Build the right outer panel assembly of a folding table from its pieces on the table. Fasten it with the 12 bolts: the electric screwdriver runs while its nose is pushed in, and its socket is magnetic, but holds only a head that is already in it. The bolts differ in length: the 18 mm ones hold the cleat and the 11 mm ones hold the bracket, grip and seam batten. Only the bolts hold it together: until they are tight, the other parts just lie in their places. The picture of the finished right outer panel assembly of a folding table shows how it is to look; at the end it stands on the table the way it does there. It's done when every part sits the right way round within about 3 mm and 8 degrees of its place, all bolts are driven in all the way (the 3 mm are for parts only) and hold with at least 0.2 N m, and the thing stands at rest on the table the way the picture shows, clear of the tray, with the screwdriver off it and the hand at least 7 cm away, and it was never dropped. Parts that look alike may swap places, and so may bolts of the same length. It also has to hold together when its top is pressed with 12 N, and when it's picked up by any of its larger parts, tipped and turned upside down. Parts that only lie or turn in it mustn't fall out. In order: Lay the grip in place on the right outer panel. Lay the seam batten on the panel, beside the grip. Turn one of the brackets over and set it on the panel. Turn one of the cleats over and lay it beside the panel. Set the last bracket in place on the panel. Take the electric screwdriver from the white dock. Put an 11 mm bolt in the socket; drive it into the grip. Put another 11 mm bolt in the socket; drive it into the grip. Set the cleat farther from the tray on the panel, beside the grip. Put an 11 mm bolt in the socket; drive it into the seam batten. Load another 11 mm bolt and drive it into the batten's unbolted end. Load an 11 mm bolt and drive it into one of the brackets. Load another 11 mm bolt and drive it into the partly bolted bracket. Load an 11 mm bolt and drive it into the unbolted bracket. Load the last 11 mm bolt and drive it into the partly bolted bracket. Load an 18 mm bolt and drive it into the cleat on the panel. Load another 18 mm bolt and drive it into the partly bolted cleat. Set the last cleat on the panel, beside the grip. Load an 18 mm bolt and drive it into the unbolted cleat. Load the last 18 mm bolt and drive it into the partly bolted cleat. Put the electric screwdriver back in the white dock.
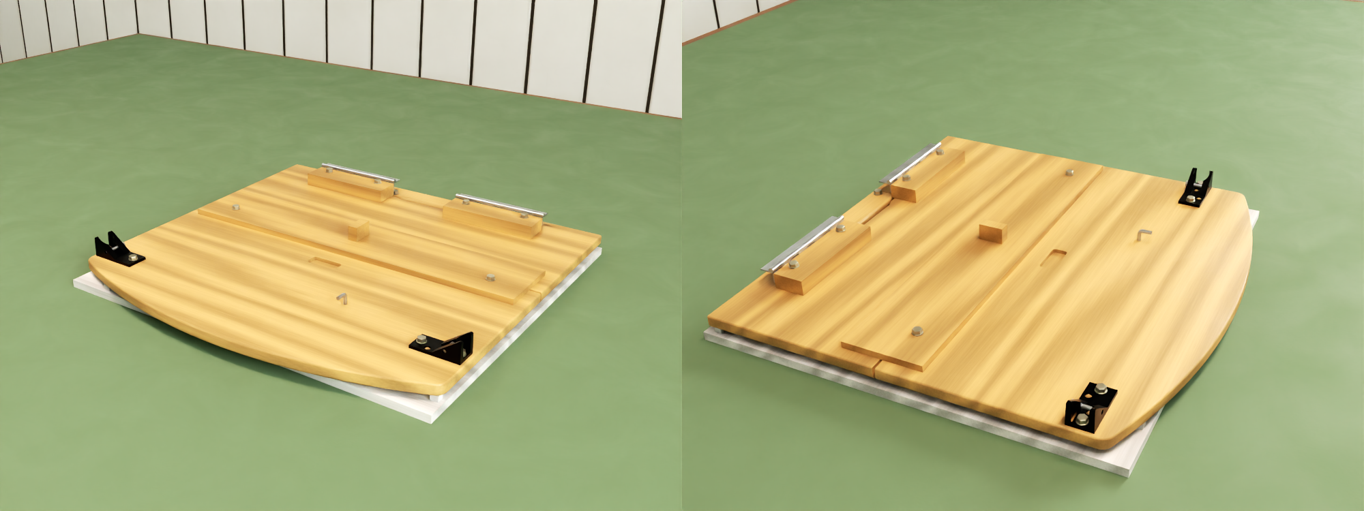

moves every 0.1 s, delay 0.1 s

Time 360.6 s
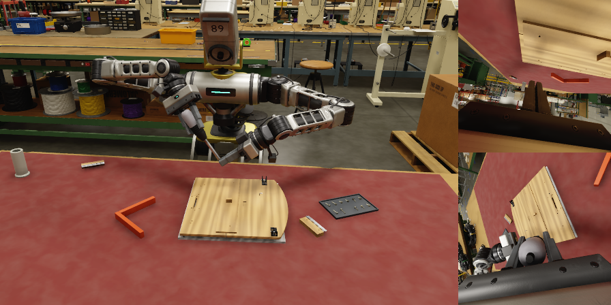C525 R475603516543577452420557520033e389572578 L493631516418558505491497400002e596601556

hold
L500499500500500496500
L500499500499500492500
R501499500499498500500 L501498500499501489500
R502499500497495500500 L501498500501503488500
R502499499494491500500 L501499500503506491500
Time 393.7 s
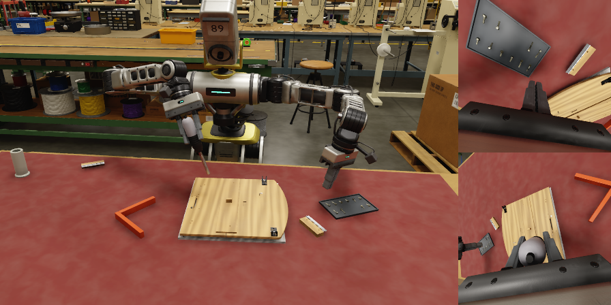C525 R474605502531583453408538506033e402578566 L570638493475597502426483435002e600592561

R504496535503509482500 L447499518507485516500e505504505
R503498522502505489500e485504512 L446499518508485516500
R501500510502503495500 L446497518509485515500
R501499503501501498500 L446497518510485515500
L446498517511486515500
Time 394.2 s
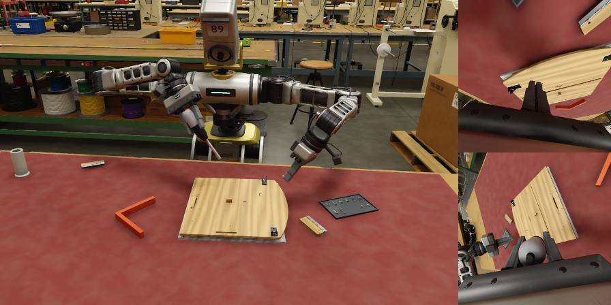C525 R475603516543577452420557519033e390581574 L541637502449586504454476414002e603595563

L446497517512487515500
L446495518512487515500
L448496518512488514500
L451496517511489514500
L456497515510491512500
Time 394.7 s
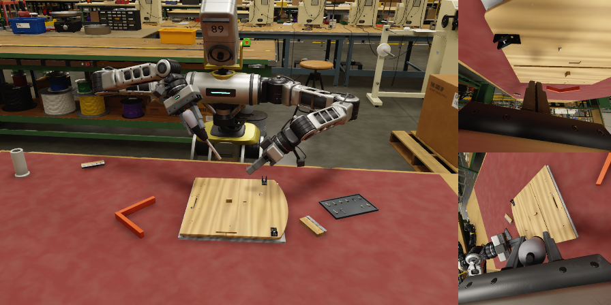C525 R475603515543577452420557519033e390581574 L512635511427568506481488403002e601599561

L461498512509493510500e491504492
L470499508506496506500
L481499504503498503500
L491499502
L497499501
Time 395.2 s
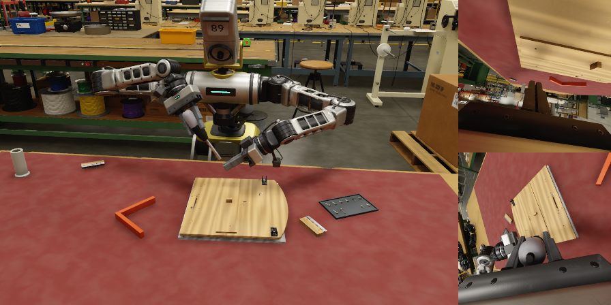C525 R475604515543577452420557519033e390581574 L496634516418558506491498400002e597601558

hold
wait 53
L500499500
L500496501
L498494501
L497493501
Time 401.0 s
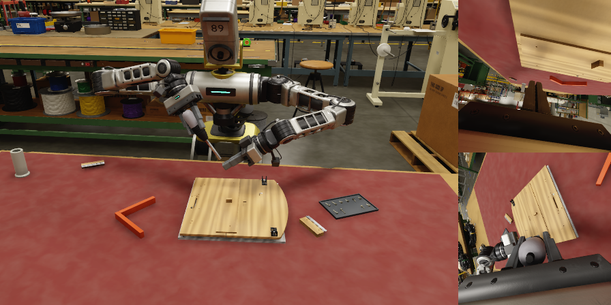C525 R475604515543577452420557519033e390581574 L495634516418557506491497400002e597601557

L497493501
L498495501
L499498501
L499499501
L498499500
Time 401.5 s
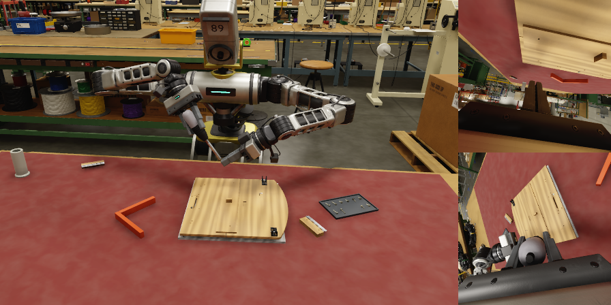C525 R475603515543577452420557519033e390581574 L494631516418558506491497400002e597600557

L498500500
L498500500
hold
L499500501
L500500500
hold
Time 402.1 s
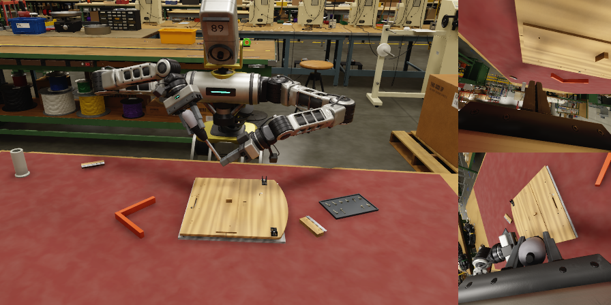C525 R475603515543577452420556519033e390581574 L494631516418558506491497400002e596600556

L500499500
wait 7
L500500500499500499500
L500499500499500494500
R500499500499499500500 L501498501499500490500
R500499500498497500500 L501498501500502489500
R501500499495494500500 L501499500502505490500
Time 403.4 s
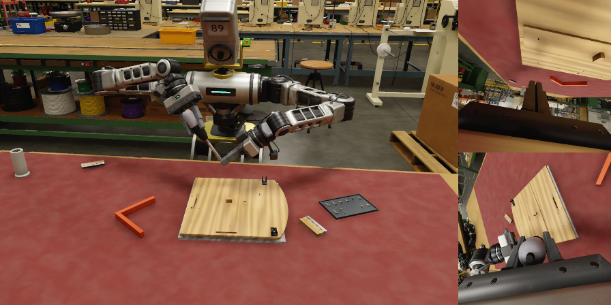C525 R475603515543576452420557518033e390581574 L494631516424564505491497400002e595597555

R501499499492490501500 L500500499505508493500
R501498500490486501500 L499499501507510497500
R502498500490485501500 L500499501507511499500
R502499500490485501500 L500499501507511500500
R502499500489485502500 L500500501507511499500
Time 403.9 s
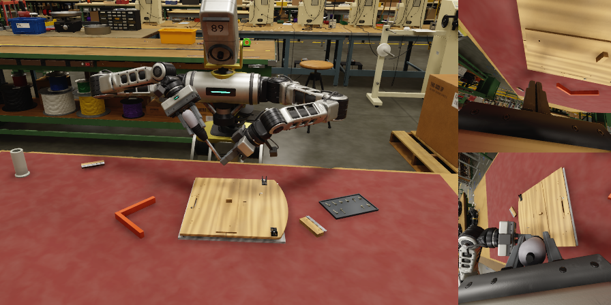C525 R476603515552570451418557494033e387585576 L494630516433571522476507403001e587595550

R502499500489484502500 L499500501507511499500
R502498500489484502500 L499499501508511499500
R502498500490485501500 L499499500508510499500
R501499500490487501500 L499500500507510499500
R501500501492489501500 L500500500505508499500
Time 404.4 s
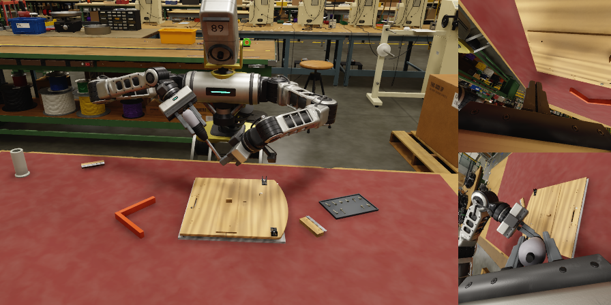C525 R477602516564563455423550460033e384590577 L494630517441567545458521412001e576597544

R501499501495493500500 L500500501503505500500
R501499500498498500500
hold
hold
hold
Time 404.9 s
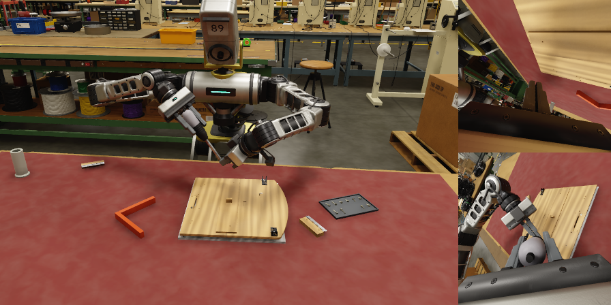C525 R477602516568560458427546449033e384592578 L494630517445565553451526417001e571597543

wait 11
L500500500500500500515
L500500500500500500512
hold
hold
hold
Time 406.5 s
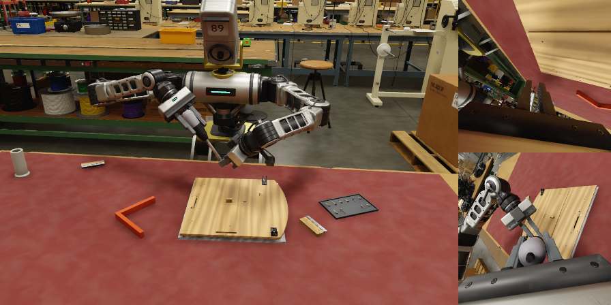C525 R477602516568560457427546449033e384592578 L494630516445565552451526417013e571597543

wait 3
L501500499
L505500497
L510498494
L515495491
R499500500 L514494491
R499500498501500501500 L509496494
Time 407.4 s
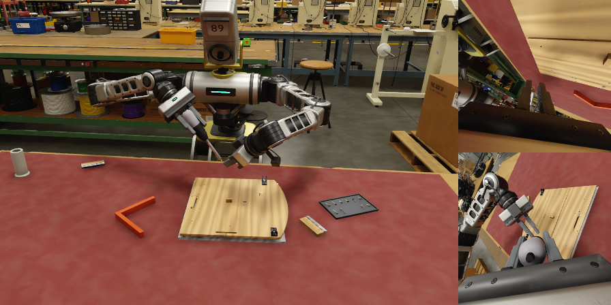C525 R477602516568560457427545449033e384592578 L499629514445565552451526417013e572597543

R498502492502501506500 L506496496499500500500
R497504484502503514500 L508493496497501500500
R494506474503505521500 L513490497492505501500
R492508466505506527500 L517489501483511502500e515485506
R492511465506506529500 L519489507474517502500
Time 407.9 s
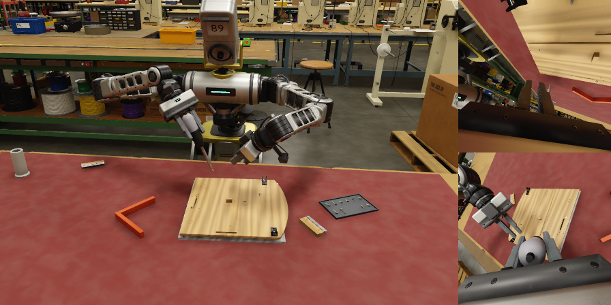C525 R475605507549576457416529454033e390587572 L504625512447569549446518417013e573595543

R492515470505505526500 L521490513468522501500
R493518478504504519500 L521490516466526500500
R495520488502502510500 L520491515468527498500
R497516495500501504500 L520491515470528495500
R499509499 L520489516471530493500
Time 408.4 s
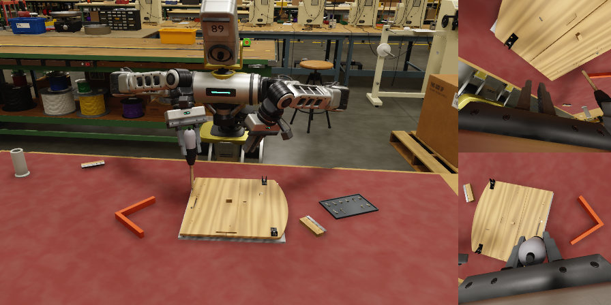C525 R472614495517591461408500461033e409579562 L515620519464591522416478451013e588587551

L521488516471532490500
L522489516473533487500e515486515
L520490515477531486500
L517490512482526487500
L513493508487519490500
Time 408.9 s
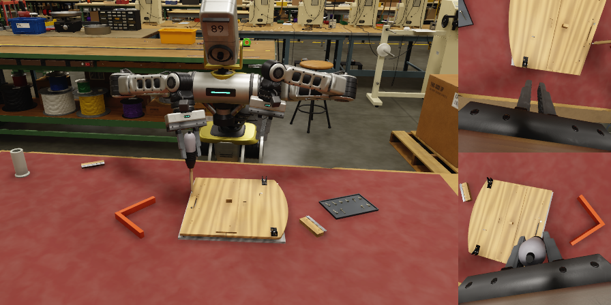C525 R472616495516591461408500462033e409580562 L526614527488599488402490516013e596581559

L507496504493510494500
L502498502498504497500
L500499501500501499500
hold
hold
hold
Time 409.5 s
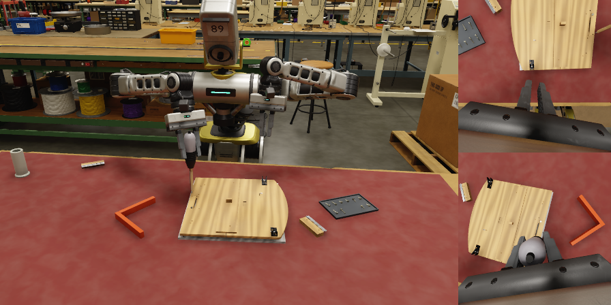C525 R472616495516591461408500462033e409580562 L529612529494598480405500530013e598580561

hold
hold
hold
hold
hold
hold
hold
hold
hold
hold
hold
hold
L500500500
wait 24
R500501500
R500504500
R500506501
R500506501
R500504501
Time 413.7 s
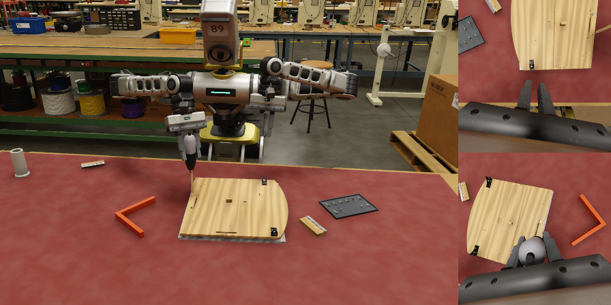C525 R472617495516591461408500462033e409581562 L529613529494598480405500530013e598580561

R500502500
R500501500
R500501500
R500501500
hold
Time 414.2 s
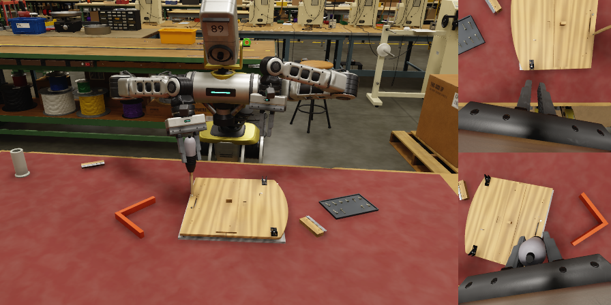C525 R472619495516591461408500462033e409582562 L529613529494598480405500530013e598580561

R500500500
R500500500
R500500500
R500500500
hold
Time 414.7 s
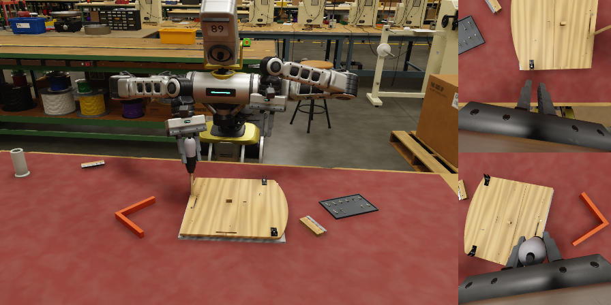C525 R472620495516591461408500462033e409582562 L529613529494598480405500530013e598580561

hold
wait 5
R500502500
R500505500
R500507500
R500508499
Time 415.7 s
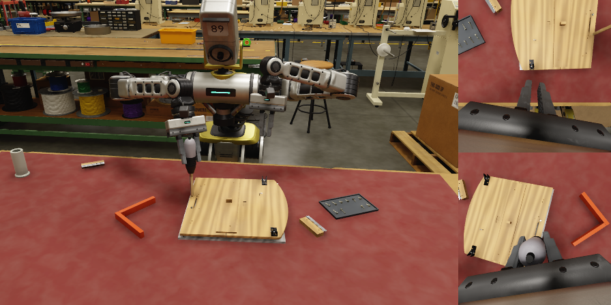C525 R472620495516591461408500462033e408582562 L529612529494598480405500530013e598580561

R500507499
R500507499
R500507500
R500507500
R500507499
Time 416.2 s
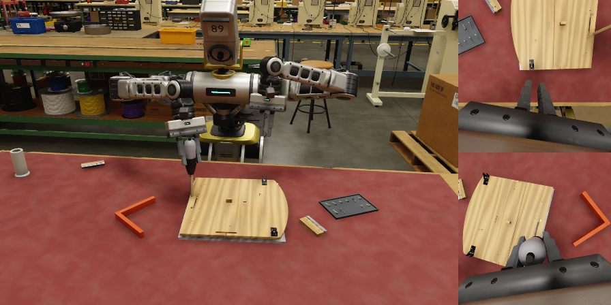C525 R472621495516590461408500462033e408583562 L529612529494598480405500530013e598580561

hold
hold
hold
hold
R500508499
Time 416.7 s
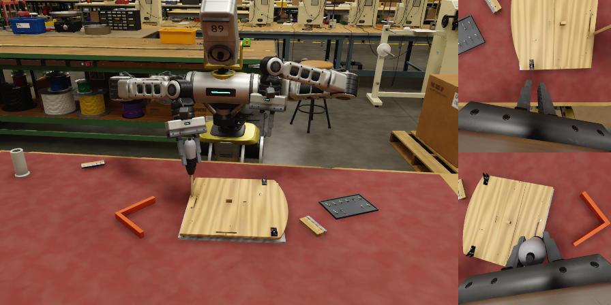C525 R472621495516590461408500462033e408583562 L529612529494598480405500530013e598580561

hold
hold
hold
hold
hold
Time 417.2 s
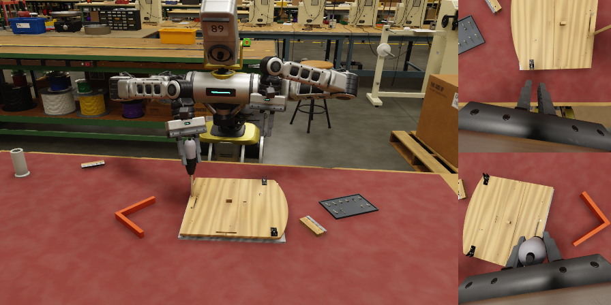C525 R472621495516590461408500462033e408583562 L529612529494598480405500530013e598580561

hold
R500509499
hold
hold
hold
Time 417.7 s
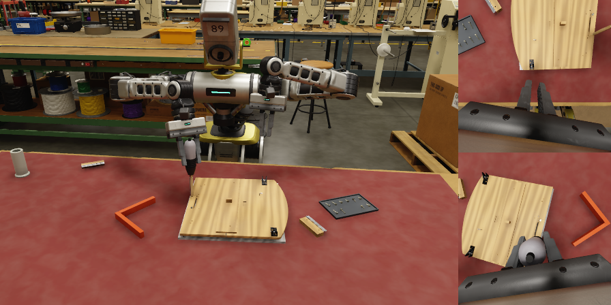C525 R472621495516591461408500462033e408583562 L529612529494598480405500530013e598580561

hold
hold
R500508499
hold
hold
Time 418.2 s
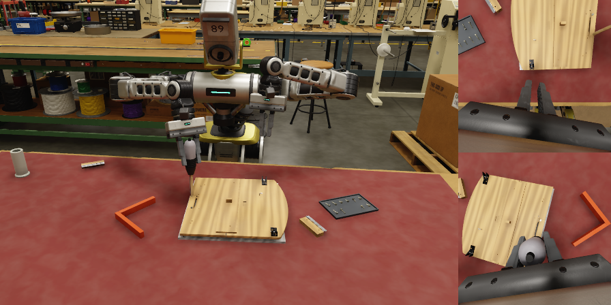C525 R472621495516591461408500461033e408583562 L529612529494598480405500530013e598580561

hold
hold
hold
hold
hold
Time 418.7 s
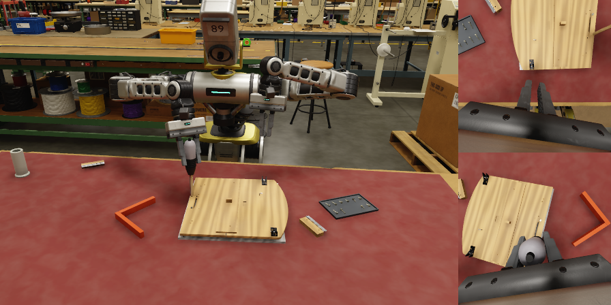C525 R472621495516590460408500462033e408583562 L529612529494598480405500530013e598580561

hold
R500509499
hold
hold
hold
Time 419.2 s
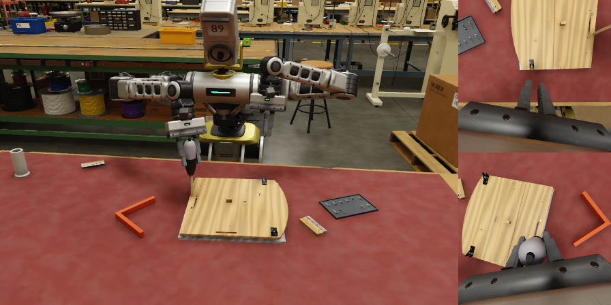C525 R472622495516590461408500462033e408583562 L529612529494598480405500530013e598580561

hold
hold
hold
hold
hold
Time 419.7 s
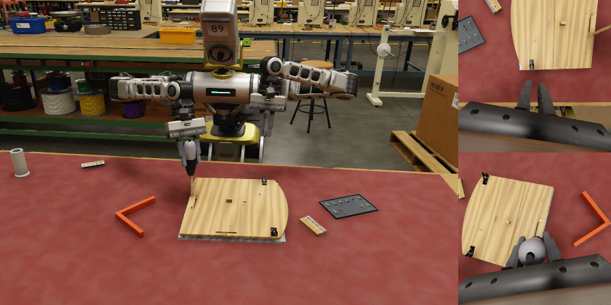C525 R472622495516590461408500462033e408583562 L529612529494598480405500530013e598580561

Re500515497
hold
hold
hold
R500508500
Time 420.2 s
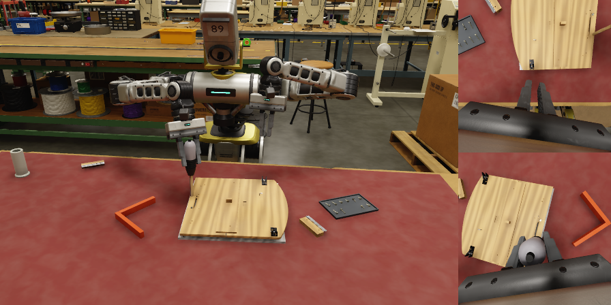C525 R472622495516590461408500462033e408586561 L529612529494598480405500530013e598580561

hold
hold
R500509499
hold
hold
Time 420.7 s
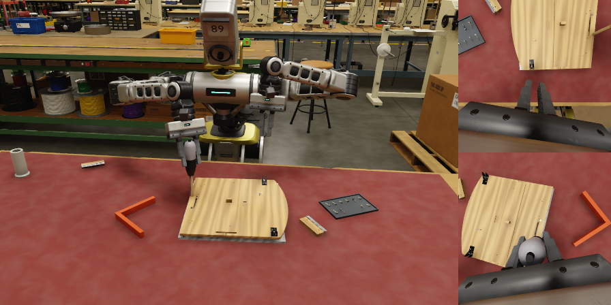C525 R472622495516590460408500462033e408586561 L529612529494598480405500530013e598580561

hold
hold
R501509499
hold
hold
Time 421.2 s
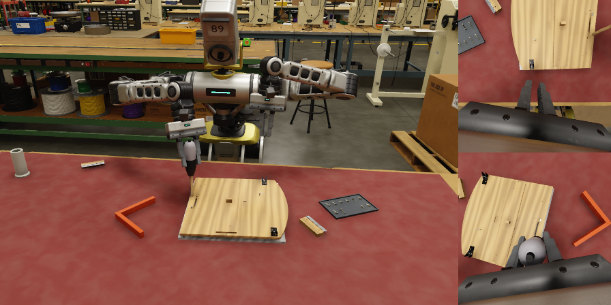C525 R472622495516590461408500462033e408586561 L529612529494598480405500530013e598580561

R500509499
R500510499
hold
R500509499
hold
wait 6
